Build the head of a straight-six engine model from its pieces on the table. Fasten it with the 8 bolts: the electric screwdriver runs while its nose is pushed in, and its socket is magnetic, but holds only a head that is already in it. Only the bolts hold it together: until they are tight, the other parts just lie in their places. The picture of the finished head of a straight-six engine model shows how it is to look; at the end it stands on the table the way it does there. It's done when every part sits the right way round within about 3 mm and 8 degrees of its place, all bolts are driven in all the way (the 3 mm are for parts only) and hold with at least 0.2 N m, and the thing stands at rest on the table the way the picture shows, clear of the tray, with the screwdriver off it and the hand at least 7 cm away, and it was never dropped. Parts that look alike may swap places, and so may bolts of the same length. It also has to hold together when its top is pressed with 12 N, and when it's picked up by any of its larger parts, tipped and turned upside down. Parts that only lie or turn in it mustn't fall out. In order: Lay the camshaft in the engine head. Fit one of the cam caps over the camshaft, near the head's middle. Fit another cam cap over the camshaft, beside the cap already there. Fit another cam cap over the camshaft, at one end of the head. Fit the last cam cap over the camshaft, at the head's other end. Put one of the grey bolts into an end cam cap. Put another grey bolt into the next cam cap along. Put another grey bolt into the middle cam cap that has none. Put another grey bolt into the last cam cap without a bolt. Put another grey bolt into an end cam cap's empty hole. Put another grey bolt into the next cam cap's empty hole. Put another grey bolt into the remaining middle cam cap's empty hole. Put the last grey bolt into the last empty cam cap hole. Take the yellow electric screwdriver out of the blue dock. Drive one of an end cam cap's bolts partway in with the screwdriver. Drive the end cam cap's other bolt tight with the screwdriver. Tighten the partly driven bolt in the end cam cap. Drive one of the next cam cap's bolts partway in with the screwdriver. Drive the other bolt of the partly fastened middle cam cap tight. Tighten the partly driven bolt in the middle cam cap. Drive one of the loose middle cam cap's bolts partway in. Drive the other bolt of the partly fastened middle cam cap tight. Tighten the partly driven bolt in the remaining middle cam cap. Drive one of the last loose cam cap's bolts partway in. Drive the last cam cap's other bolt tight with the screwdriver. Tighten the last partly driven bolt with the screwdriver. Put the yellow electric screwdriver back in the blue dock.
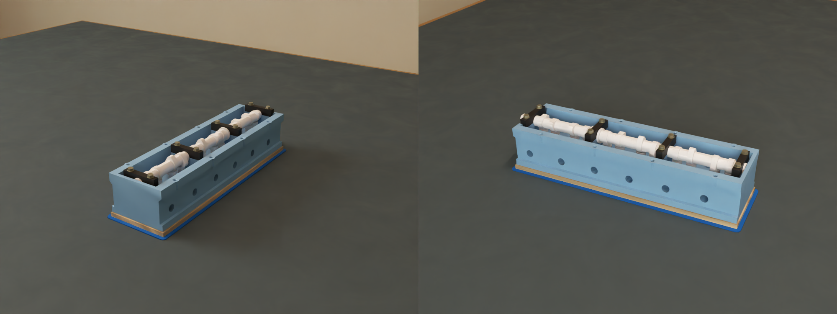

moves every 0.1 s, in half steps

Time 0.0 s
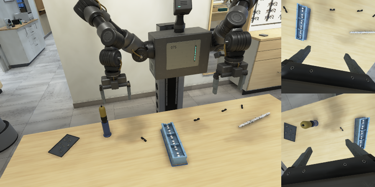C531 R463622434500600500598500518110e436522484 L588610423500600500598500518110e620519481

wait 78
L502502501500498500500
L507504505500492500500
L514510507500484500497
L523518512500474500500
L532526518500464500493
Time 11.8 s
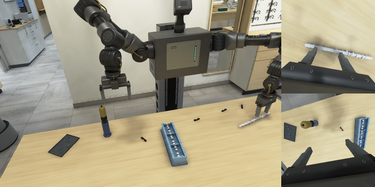C531 R463622434500600500598500518110e436522484 L671682468500600500409500459070e707583507

hold
L500500500
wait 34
L497504501
L496506505
L496508505
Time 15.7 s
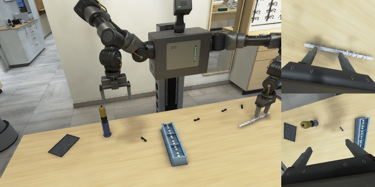C531 R463622434500600500598500518110e436522484 L670683469500600500409500459070e707584507

L496508505
L495508502
L497508501
L499508502
L501508503
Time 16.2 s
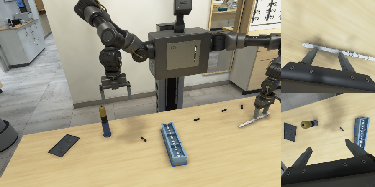C531 R463622434500600500598500518110e436522484 L670685469500600500409500459070e706585506

hold
L500506500
hold
L500500500
hold
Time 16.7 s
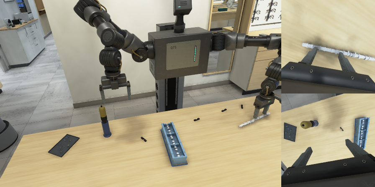C531 R463622434500600500598500518110e436522484 L670686469500600500409501459070e706585506

hold
hold
hold
hold
hold
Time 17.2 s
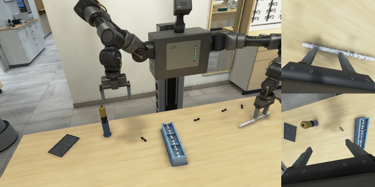C531 R463622434500600500598500518110e436522484 L670686470500600500409500459070e706585506

hold
hold
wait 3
L501502498e502510505
Re500500500 L501502496
L504502495e503514503
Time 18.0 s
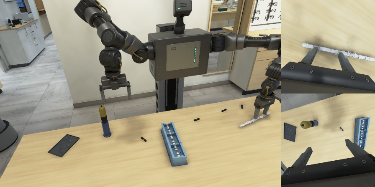C531 R463622434500600500598500518110e436523485 L670686469500600500409500459070e707586506

L506504489
L506504489
L507502487
L507502487
L507502487
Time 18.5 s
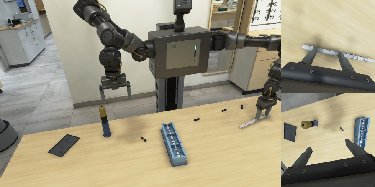C531 R463622434500600500598500518110e436521483 L671686466500600500409500459070e706587506

L507502487
L506500489
L503496492
L501490496
L501484498
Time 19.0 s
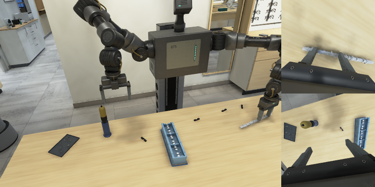C531 R463622434500600500598500518110e436521483 L672685464500600500409500459070e706587505

L500484500
L500490500
L500496500
L501498498
hold
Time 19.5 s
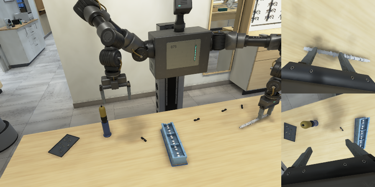C531 R463622434500600500598500518110e436521483 L672683464500600500409500459070e706586506

hold
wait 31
L499500502
hold
L499502504
L497504508
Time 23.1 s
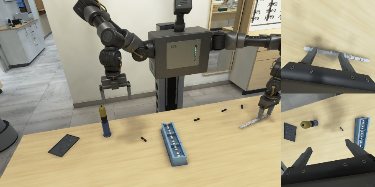C531 R463622434500600500598500518110e436521483 L672683464500600500409500459070e706586506

L495506509
L495506509
L494506511
L496506511
L497506509
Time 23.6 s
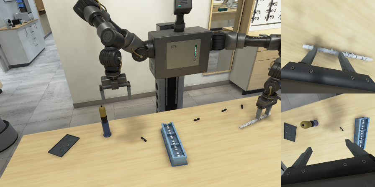C531 R463622434500600500598500518110e436521483 L671684467500600500409500459070e707587506

L497506508
L497506508
L498506506
L499506502
L500506500
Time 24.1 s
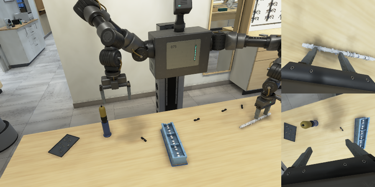C531 R463622434500600500598500518110e436521483 L670686468500600500409500459070e707588507

L500500500
hold
hold
hold
hold
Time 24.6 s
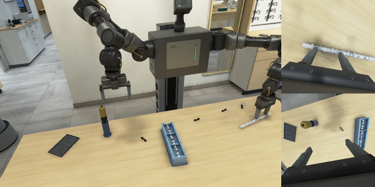C531 R463622434500600500598500518110e436521483 L670686468500600500409500459070e707588507

hold
hold
hold
hold
hold
hold
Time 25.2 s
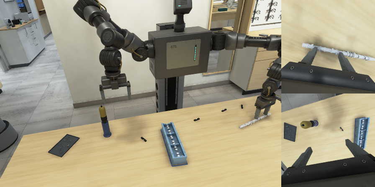C531 R463622434500600500598500518110e436521483 L670686468500600500409500459070e707588507

L501502498
L502502494
L503502492
L503504491
L504504489
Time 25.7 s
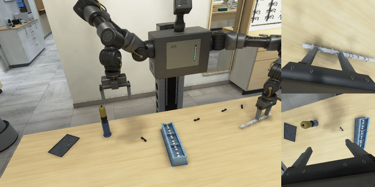C531 R463622434500600500598500518110e436521483 L671686467500600500409500459070e707588506

L504504489
L504504489
L504500489
L503496492
L502490494
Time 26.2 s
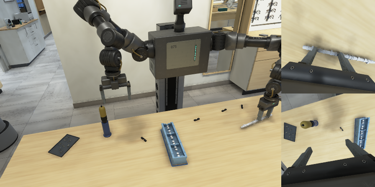C531 R463622434500600500598500518110e436521483 L672686464500600500409500459070e706588505

L501484498
L500482500
L500488500
L498494499
hold
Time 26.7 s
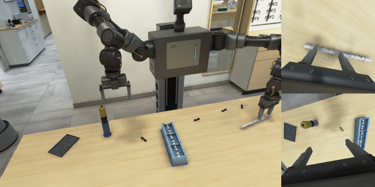C531 R463622434500600500598500518110e436521483 L672683464500600500409500459070e706586506

L500500500
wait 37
L500498500
L500496500498498499503
L500494500498494499500
L500492500500488500492
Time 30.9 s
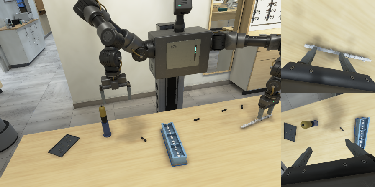C531 R463622434500600500598500518110e436521483 L672682464500600499410500457073e706586506

L498492499500480500500
L496494499500470500485
L492498497500460500500
L490500499500452500493
L490500499500446500500
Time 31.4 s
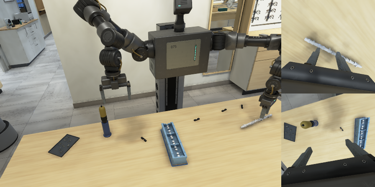C531 R463622434500600500598500518110e436521483 L671681463500600500423500436052e706586505

L488502498500444500494e495498490
L489502496500444500500
L489502496500442500494
L490502499500442500500
L490502499500442500497
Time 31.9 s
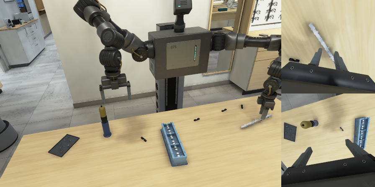C531 R463622434500600500598500518110e436522484 L668681463501600500470500405039e705587503

L490502499500440500500
L491502497500442500500
L492502499500444500500e496500492
L492502499500448500500
L492502499500456500500
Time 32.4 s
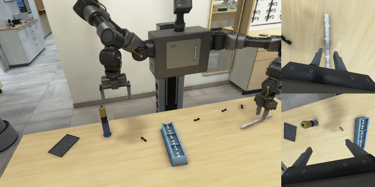C531 R463622434500600500598500518110e436521483 L666682462501600500521500402036e704588501

L494502500500466500503
L494500498500476500500
L496500499500484500500
L498500499500492500497
hold
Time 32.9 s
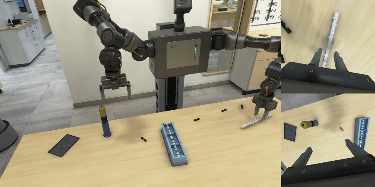C531 R463622434500600500598500518110e436521483 L664682462501600500541500409039e703589500

hold
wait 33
L499502502500500500495
L499504502
L501510503499500502487
L502516501
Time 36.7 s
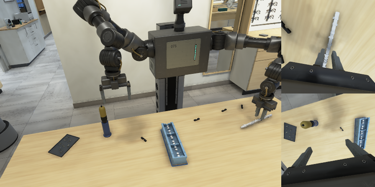C531 R463622434500600500598500518110e436521483 L664683462500600500541500409022e704589500

L502520501
L499520502
L499518502
L500514500
L501512498500500500503
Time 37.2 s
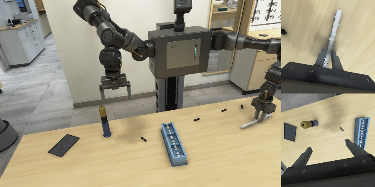C531 R463622434500600500598500518110e436521483 L665688462500600500541500409022e703592500

L500508500
L500506500500500500495
hold
hold
L500498500500500500480
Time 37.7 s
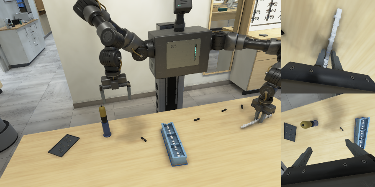C531 R463622434500600500598500518110e436521483 L665689462500600500541500409021e703593500

hold
hold
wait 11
L500498500
L500490500
L500480500
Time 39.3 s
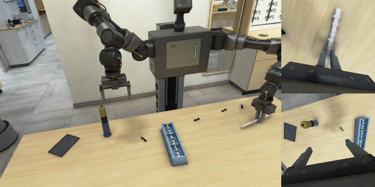C531 R463622434500600500598500518110e436521483 L665689462500600500541500409015e703592500

L500464500e502474501
L500452500
L499440502
L501434503e504456508
Re501502503 L501438503e500448506
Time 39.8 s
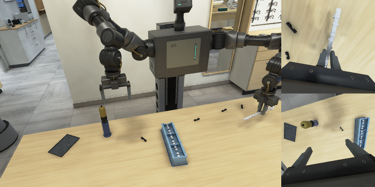C531 R463622434500600500598500518110e435520483 L665673462500600500541500409015e704584502

L500448500
L499464502e497472503
L499472497
L500490500
hold
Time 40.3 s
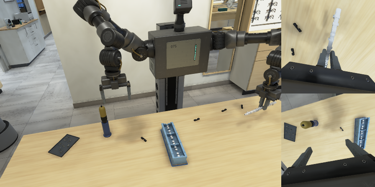C531 R463622434500600500598500518110e436521483 L665667462500600500541500409015e704577503

hold
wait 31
R500498500
R500494500 L500500500
R500488500 Le498492495
R500484500 L500502500
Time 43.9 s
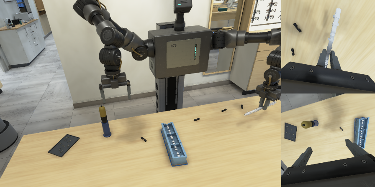C531 R463620434500600500598500518110e436520483 L665667462500600500541500409015e704576502

R500480500 Le498486495
R499476502e501478503
R500468500e500468500
R500466500e499466497
R500462500e500462500
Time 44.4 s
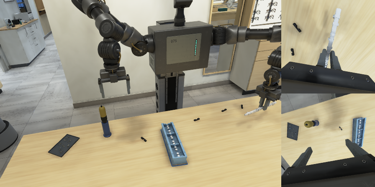C531 R463614434500600500598500518110e436513483 L665667462500600500541500409015e704572501

R500460500e500458500
R500458500e500456500
R500456500e500456500
R500454500e500456500
R500454500e498454499
